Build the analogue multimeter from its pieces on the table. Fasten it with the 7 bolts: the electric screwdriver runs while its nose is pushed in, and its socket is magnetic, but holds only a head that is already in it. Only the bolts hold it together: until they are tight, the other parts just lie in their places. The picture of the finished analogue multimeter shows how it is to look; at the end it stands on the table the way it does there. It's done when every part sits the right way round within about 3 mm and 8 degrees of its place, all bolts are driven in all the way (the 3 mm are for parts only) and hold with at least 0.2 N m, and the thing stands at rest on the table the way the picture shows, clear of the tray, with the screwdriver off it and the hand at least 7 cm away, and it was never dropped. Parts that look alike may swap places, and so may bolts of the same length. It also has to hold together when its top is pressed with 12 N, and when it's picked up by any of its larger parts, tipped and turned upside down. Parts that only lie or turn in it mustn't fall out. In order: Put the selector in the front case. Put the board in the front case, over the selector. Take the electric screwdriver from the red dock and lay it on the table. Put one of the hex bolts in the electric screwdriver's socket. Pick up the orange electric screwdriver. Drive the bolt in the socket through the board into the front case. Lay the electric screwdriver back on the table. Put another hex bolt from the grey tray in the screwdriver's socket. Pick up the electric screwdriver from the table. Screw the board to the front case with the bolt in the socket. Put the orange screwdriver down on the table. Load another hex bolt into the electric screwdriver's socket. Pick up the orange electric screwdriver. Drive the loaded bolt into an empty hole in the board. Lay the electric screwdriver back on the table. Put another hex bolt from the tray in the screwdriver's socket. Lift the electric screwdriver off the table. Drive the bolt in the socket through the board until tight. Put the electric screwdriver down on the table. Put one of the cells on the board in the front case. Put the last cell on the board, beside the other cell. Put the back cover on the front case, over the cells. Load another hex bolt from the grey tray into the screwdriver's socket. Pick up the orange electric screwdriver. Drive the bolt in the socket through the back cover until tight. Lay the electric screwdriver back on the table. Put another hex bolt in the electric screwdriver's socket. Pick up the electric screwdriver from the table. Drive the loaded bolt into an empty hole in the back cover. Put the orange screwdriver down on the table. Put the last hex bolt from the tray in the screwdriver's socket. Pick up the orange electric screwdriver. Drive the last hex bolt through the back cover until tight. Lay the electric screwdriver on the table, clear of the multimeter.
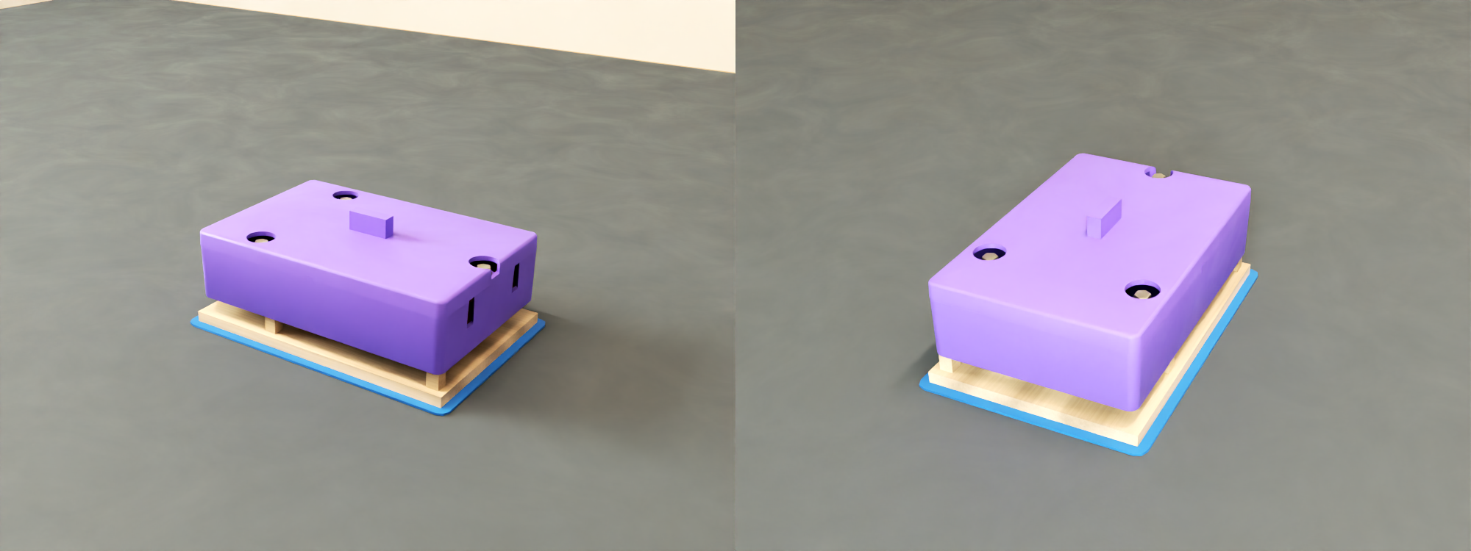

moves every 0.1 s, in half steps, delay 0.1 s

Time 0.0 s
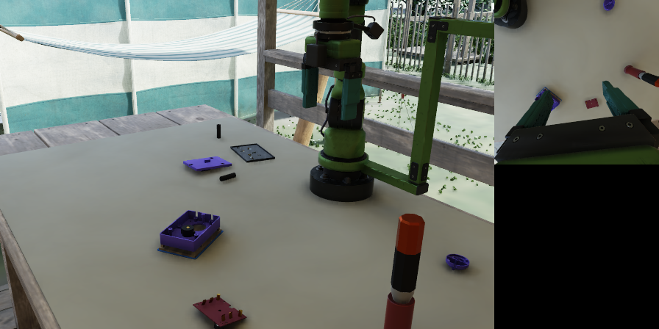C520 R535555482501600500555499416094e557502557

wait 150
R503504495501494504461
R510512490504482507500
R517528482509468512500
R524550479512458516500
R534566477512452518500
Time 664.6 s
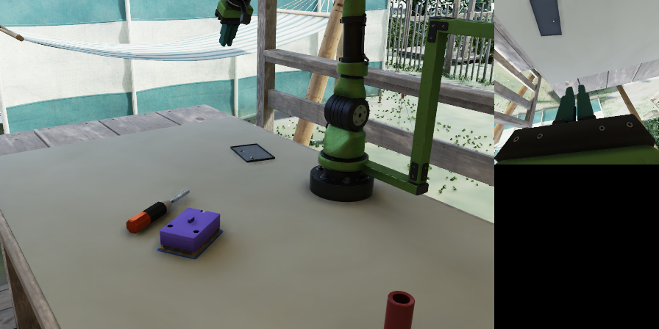C520 R484549650472588538417498445010e563501582

R541566559502470489500
R534574554500468490500
R531584549500466490500
R532590544500464490500
R528594535498462492500
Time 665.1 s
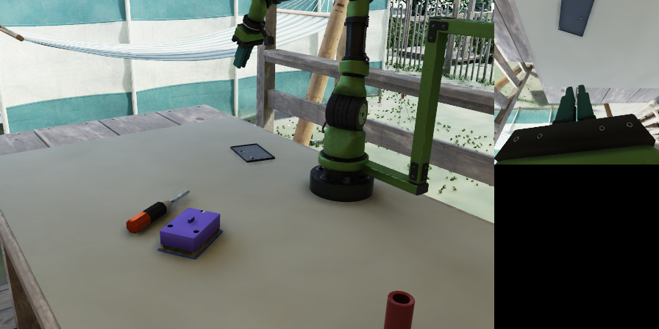C520 R493567663470590531435505424010e568504594

R519598525499462494500
R515602511499462494500
R514606499497460495500
R507606484497458496500
R500602471498458498500
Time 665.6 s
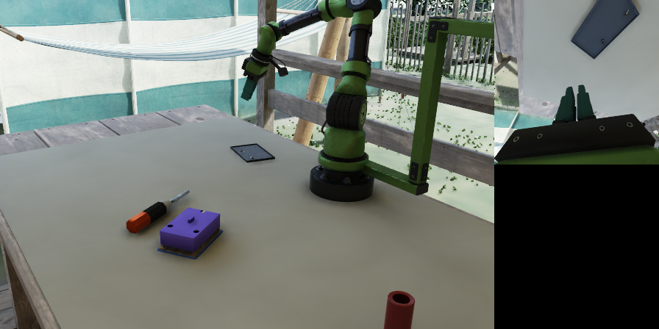C520 R498595667467593517467505406010e577514614

R493594457496458501500
R487588446495458505500
R485578440495462507500
R485570438495466507500
R487556446495476507500
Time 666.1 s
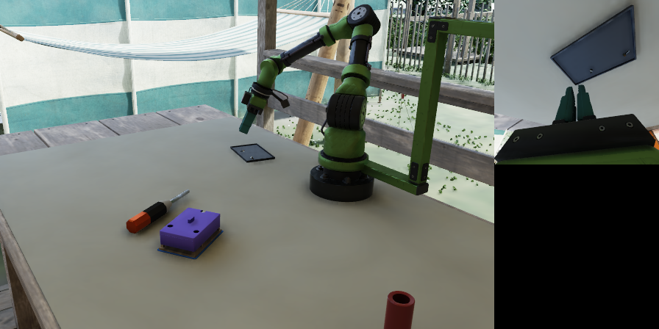C520 R495619654460592500505502400010e581527628

R489544457495484507500
R493526477
R498510492498498500500
hold
R500498500500500500500
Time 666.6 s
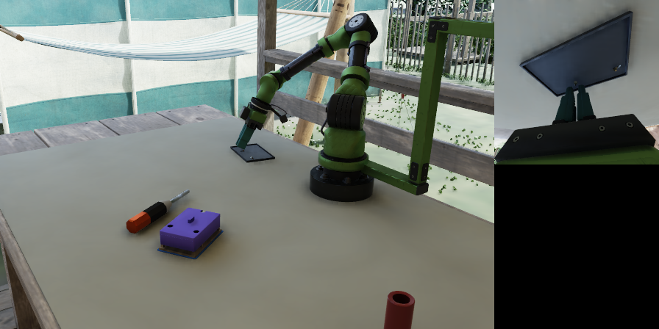C520 R493627646457590493515499401010e581534633

hold
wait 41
R498504498500498500500
R496506499500496500500
R496508499500494500500
R498510498
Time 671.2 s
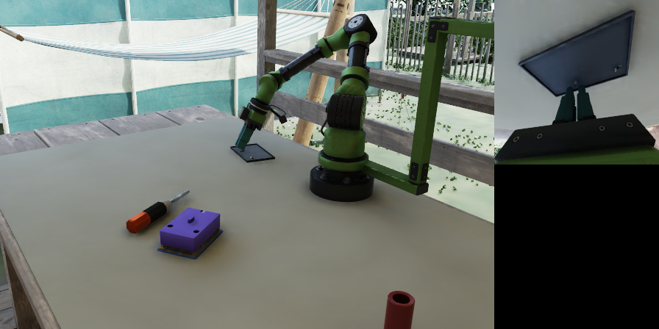C520 R493628646458590492518499402010e580535634

R499510496
R500510498
R500510500
R500510500
R500500500
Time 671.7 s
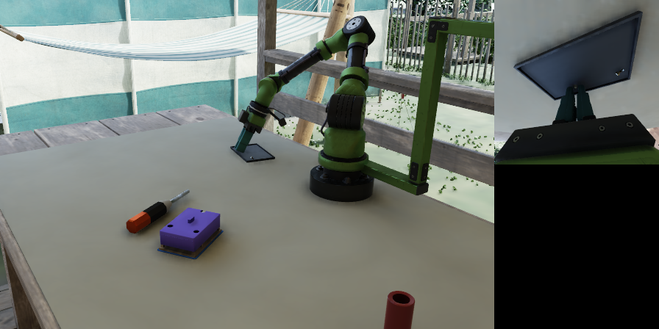C520 R492630646458590492518499402010e580536635

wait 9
R500500500500500500497
hold
hold
hold
R502500498500500500497
hold
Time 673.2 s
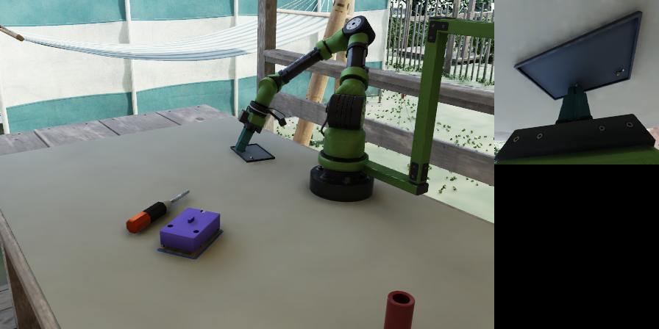C520 R492630646458590492518499402002e580536635

R500502500
hold
hold
R500500502500500500504
hold
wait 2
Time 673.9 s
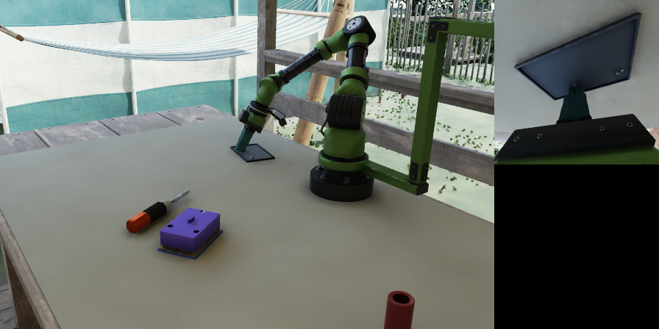C520 R493630646458590491518499402002e580536635

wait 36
R498498498
R498484498
R498466500500502500500
R497452507498514502500
R494440509497528507500
R492428512495540507500
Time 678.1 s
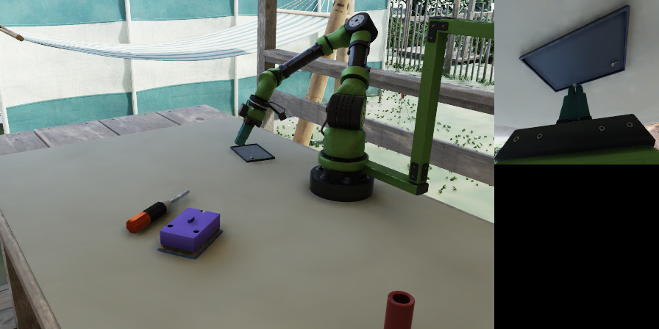C520 R492624646457590493514499401002e581532632

R488420511495550505500
R478410501493556506500
R471406488491558506500
R466410472491558504500
R460418457491556504500
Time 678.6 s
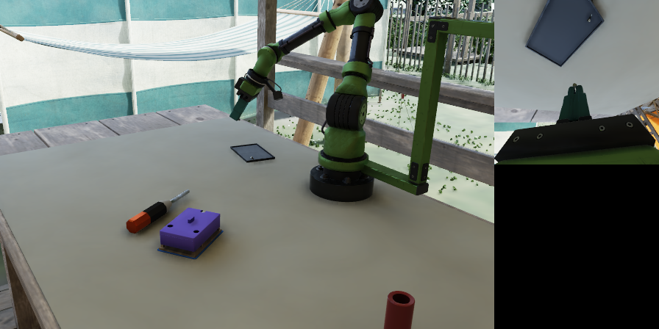C520 R487599646453587512463493407002e576511609

R456428446491554504500
R454440438490552502500
R451452431490550502500
R447462423491548504500
R449474415491546504500
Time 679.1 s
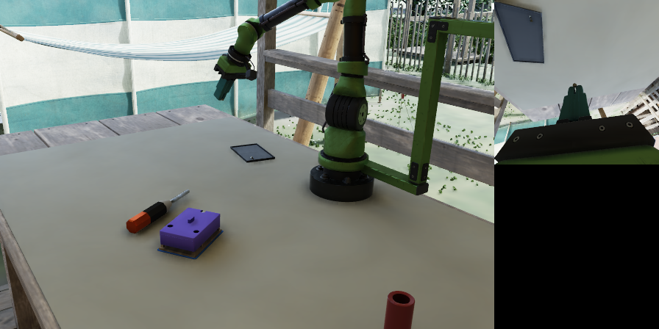C520 R475583632460588525427486434002e563502585

R457484411493546504500
R461492410493546504500
R463502410493544504500
R467520411495542503500e448512417
R473534412495542503500
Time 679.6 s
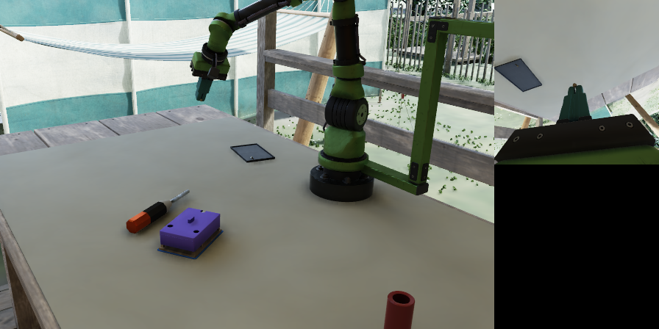C520 R463579608470589534406480471002e551501569

R478540415497542505500
R481546418497540505500
R484556422499540506500
R489564427500540508500
R497570435500538510500
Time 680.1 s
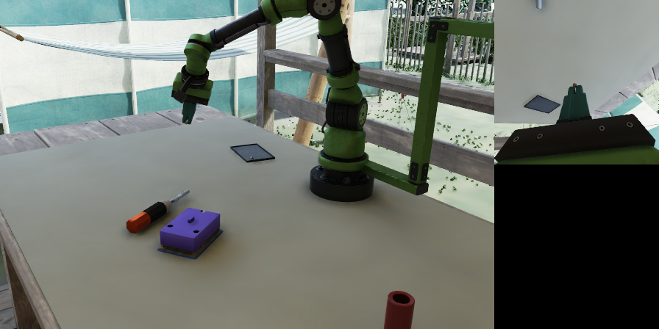C520 R457591585482589542403476509002e538509545

R505576444502536512500
R513584446503536514500
R518590449505536515500
R524586458506534517500
R526578468504530518500
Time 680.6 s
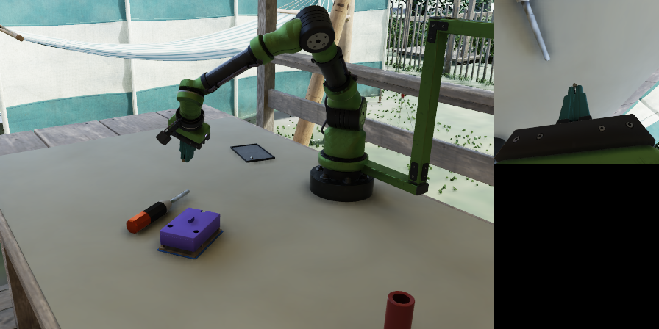C520 R459612569488586550416464540002e532525525

R520564479503522516500
R512548487503514514500
R505526493502506508500
hold
hold
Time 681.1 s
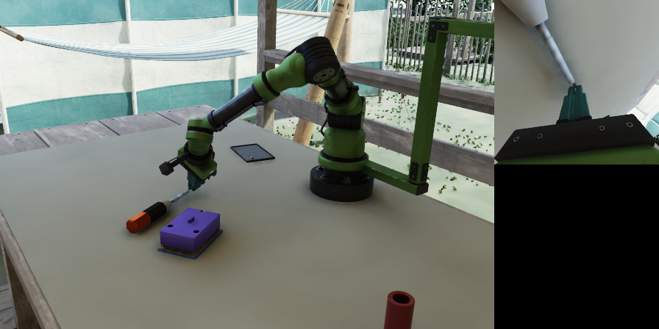C520 R463627564486582555430453553002e533537513

hold
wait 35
R499500496
R498498490
R498498488500498500500
R496498493
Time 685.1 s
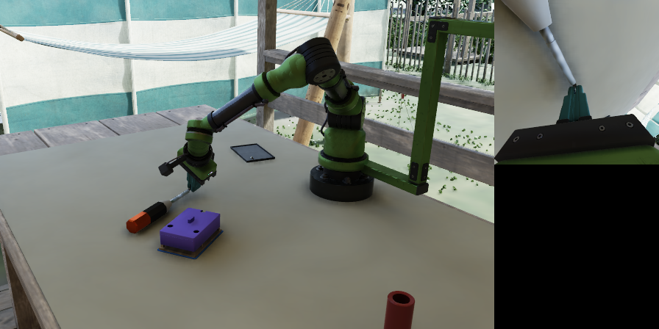C520 R463627563486582555429453553002e533537513

R497500495
R495500495
R497502495502500500500
R497504496504500497500
R499502496505500497500
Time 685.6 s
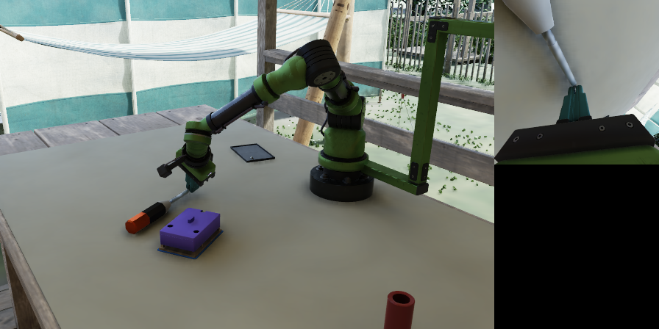C520 R462628562487582556429453552002e533538513

R500500498505500497500
R500500498505500497500
R500502498505498497500
R500502498505498497500
R500502500505500497500
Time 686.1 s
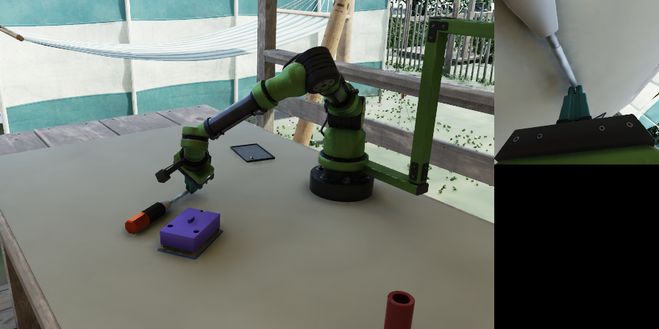C520 R462628562489579561427452549002e532541511

R500500500509500496500
R500496498515500493500
R498494498520500490500
R498494498522500489490
R498494498515500493500
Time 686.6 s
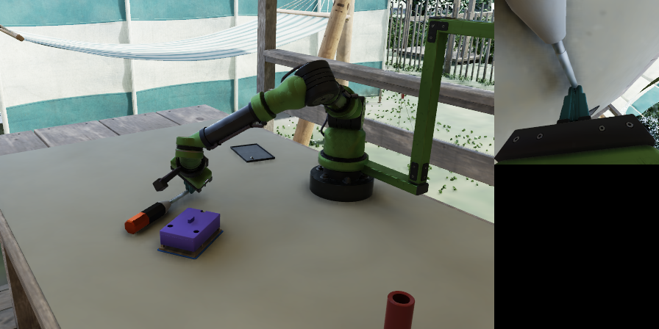C520 R462627561494571570424451543001e532547508

R500496500505500497500
hold
hold
hold
hold
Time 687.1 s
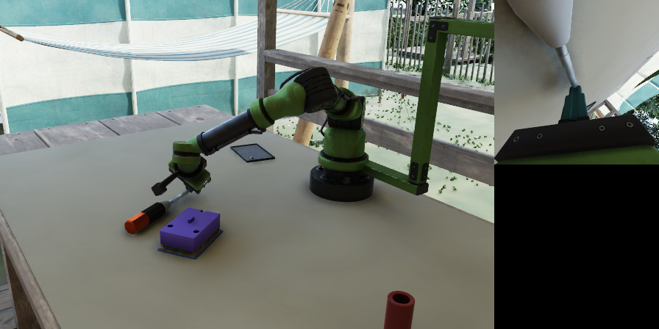C520 R462627561496568574423451541000e532550507

hold
hold
hold
hold
hold
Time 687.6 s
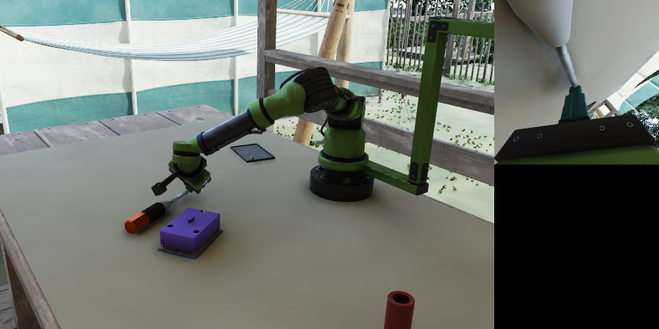C520 R462627561496568574423451541000e532550507

R498500500500500498500
R498500500496500489500
R498500500489500476507
R498500498483500469500
R496498499483500469490
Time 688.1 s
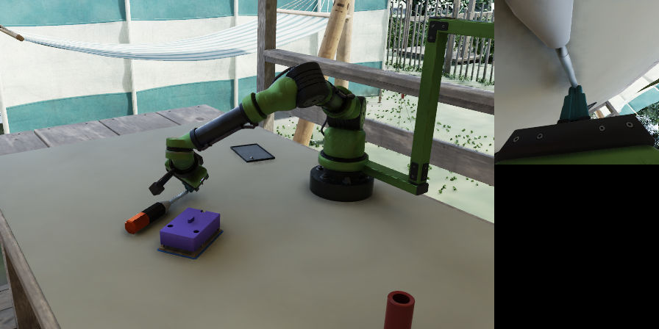C520 R462627561504572570418463543000e528548509

R496498499483500469500
R498500498483500469500
R498500498483500469500
R497500496483500469500
R497500496483500469507
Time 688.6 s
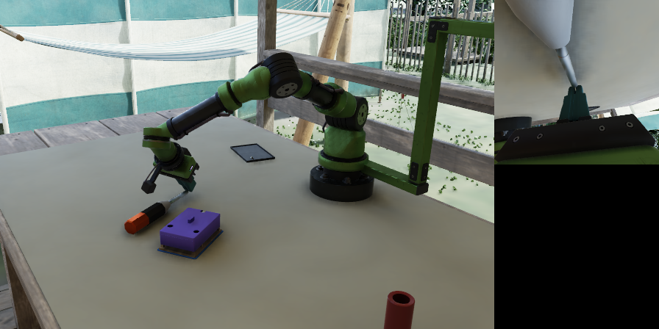C520 R461626561527577558411496546000e515545519

R498500498483500469490
R498502500483500469500
R498502500483500469500
R498502498483500469507
R498502498483500469500
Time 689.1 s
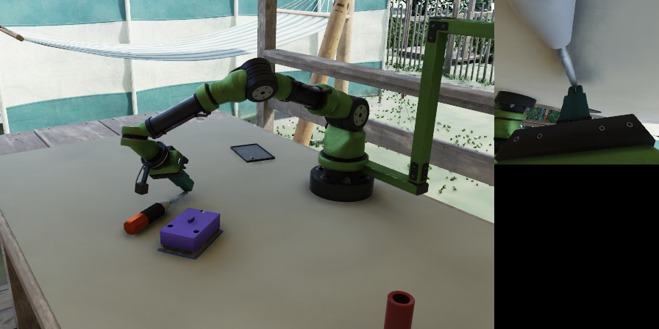C520 R461627561552573545416532544001e501551532

R498502498483500469500
R496500501483500469490
R496500501485500468500
R498502500486500470500
R500502498488502480507
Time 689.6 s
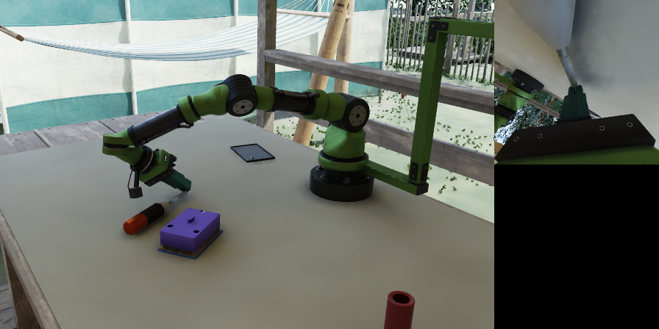C520 R460627561571561536429561536002e492563542

R499500496
hold
hold
hold
hold
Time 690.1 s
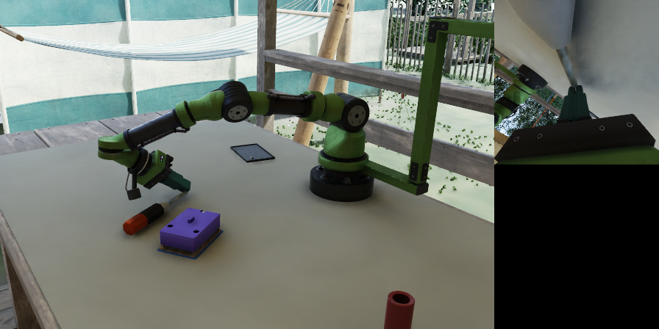C520 R460627561573559533432564535002e490565544

hold
hold
hold
hold
hold
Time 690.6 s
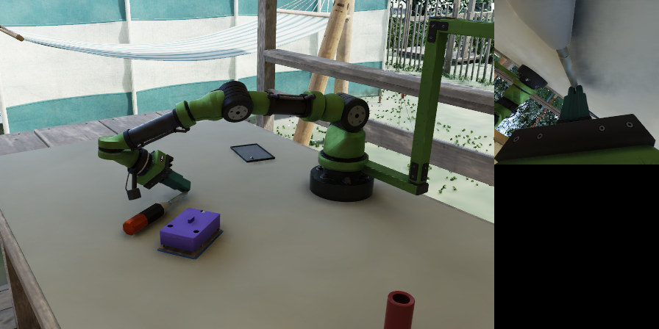C520 R460627560573559533432564535002e490565544

hold
hold
R500500500502500502500
R500500500504500507500
R500500500506500511515
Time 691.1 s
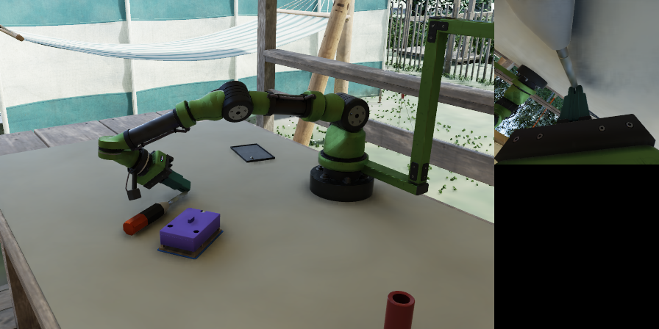C520 R460627560573560534431563536002e491565544

R500500500507500513508
R500500498507500513516
hold
hold
hold
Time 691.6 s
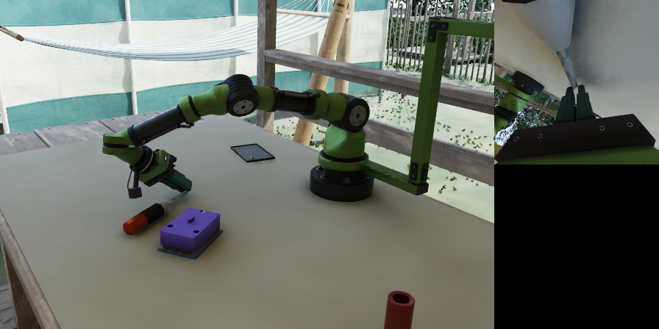C520 R460627560567564537426555539009e493560540

hold
hold
hold
hold
hold
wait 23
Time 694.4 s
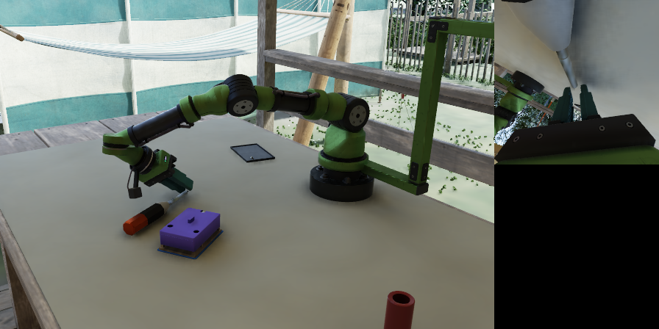C520 R460627560567564537426555539018e493561540

hold
hold
hold
hold
hold
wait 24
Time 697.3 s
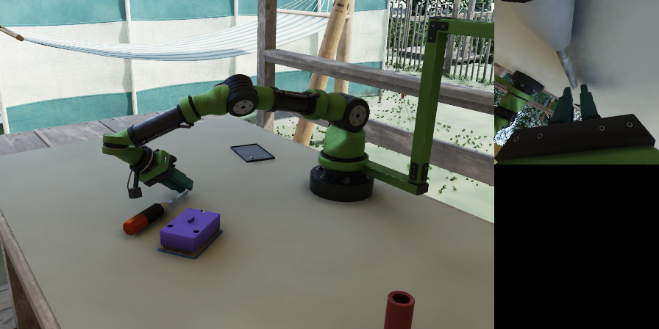C520 R460627560567564537426555539018e493561540

hold
hold
hold
hold
hold
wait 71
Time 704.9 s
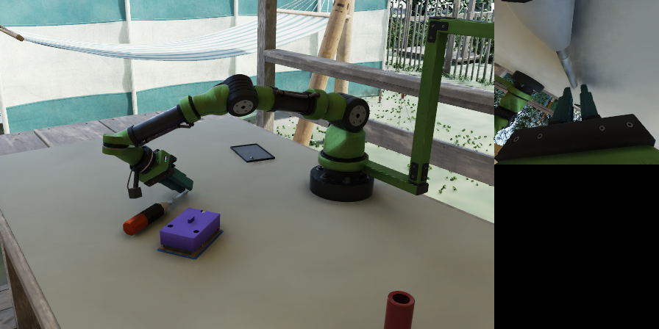C520 R460627560567564537426555539018e493561540

hold
hold
hold
hold
hold
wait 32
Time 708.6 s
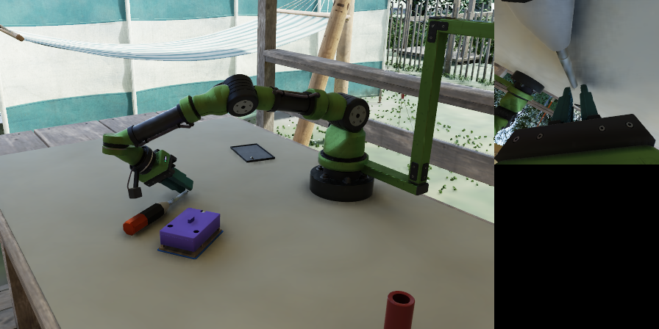C520 R460627560567564537426555539018e493561540

hold
hold
hold
hold
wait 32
R498496498
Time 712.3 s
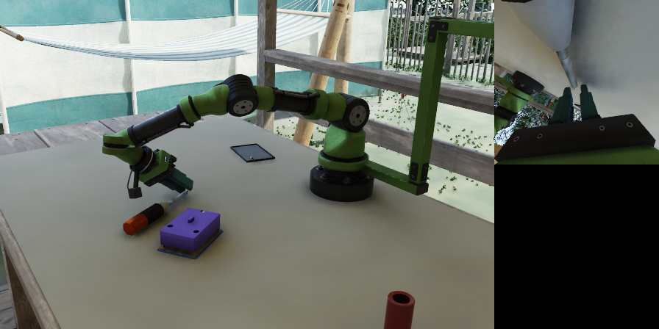C520 R460627560567564537426555539018e493561540

R489488494
R481478488501500504500
R480472482502500508500
R477472470505500515532
R471478451510500527500
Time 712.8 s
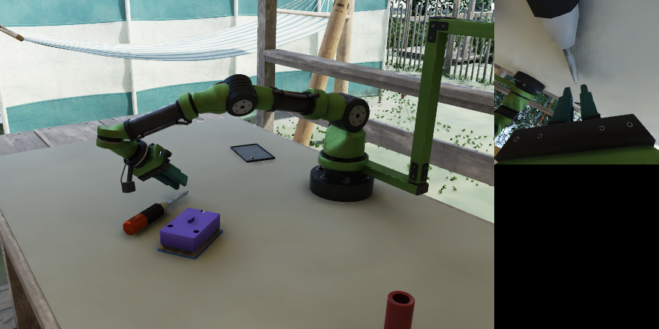C520 R456622557564567538424551539018e493561541

R465486432512502536500
R460494418511504543500
R461502414509504545500
R468506415507504543500
R474506426504504538500
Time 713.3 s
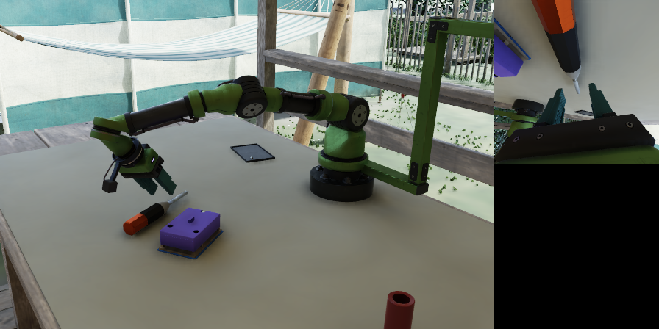C520 R446620537539581544412518545050e498560532

R481508441500504531500
R488508462500504518500
R494506483500502508500
hold
R500500500
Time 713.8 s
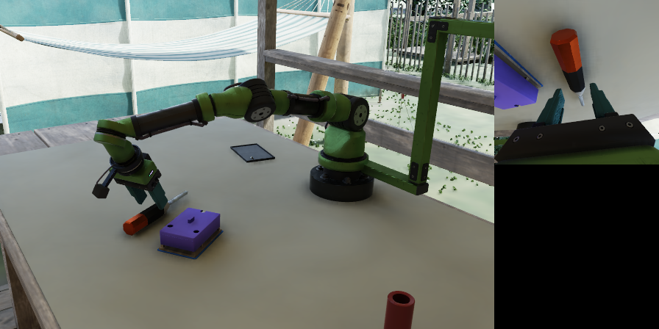C520 R443622526524587544412500548050e502560526

hold
hold
hold
hold
hold
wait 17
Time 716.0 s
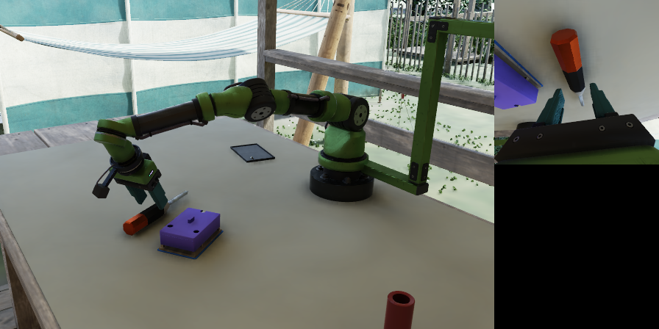C520 R443621526524587544412500547050e502560526

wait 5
R500506500
R498518502
R499526504
R501528504
R502528500
